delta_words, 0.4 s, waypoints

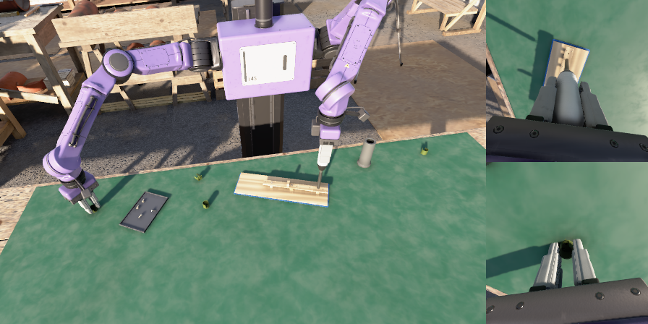R -559 757 623, 0 100 0, -55 0 -83, 19. L 202 601 656, 0 100 0, -14 0 -99, 32. Base. Camera 779, -5 68 73, 100 7 0

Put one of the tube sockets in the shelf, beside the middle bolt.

R right 0 close 5 L down 4 tipaway 0 close 10 B500500500
